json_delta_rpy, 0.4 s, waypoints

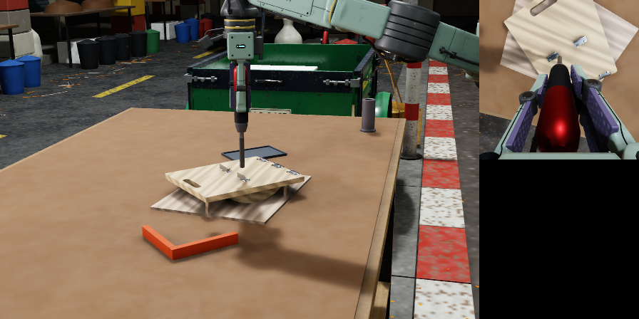R 765 186 210, 0 1 -100, 31 -95 -1, 29. Base. Camera 386 1511 483, 27 -92 -28, -96 -27 -2

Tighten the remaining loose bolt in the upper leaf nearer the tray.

{"arm": {"position": {"x": 30.4, "y": -38.4, "z": 1.2}, "rotation": {"roll": 0.1, "pitch": 0.0, "yaw": 0.0}, "grip": 0.12}, "base": {"forward": 0.0, "left": -0.1, "turn_left": 0.0}}
